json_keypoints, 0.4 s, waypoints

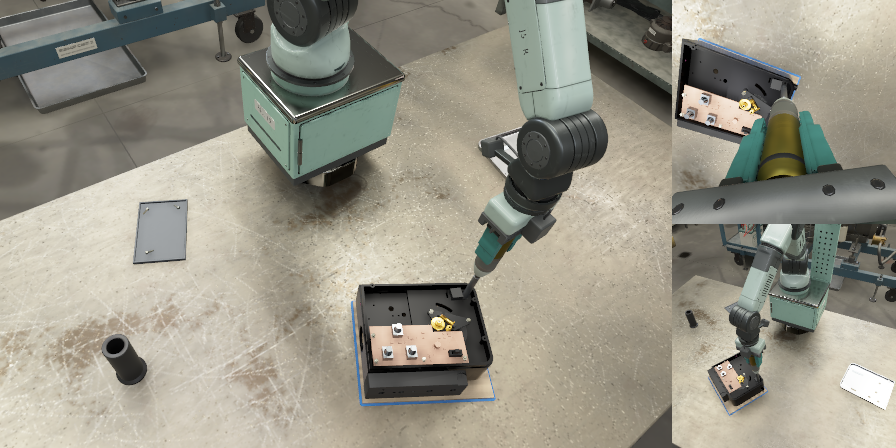R 475 -4 220, -3 2 -100, 1 100 1, 34. Camera 662 -489 829, -46 40 -80, 57 82 8
{"arm": {"points": [478.7, -6.3, 340.1, 475.2, -31.3, 219.8, 475.6, 22.3, 220.6]}}

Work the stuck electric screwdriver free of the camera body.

{"arm": {"points": [471.6, -16.4, 344.0, 471.2, -32.7, 223.1, 471.4, 11.0, 225.1]}}
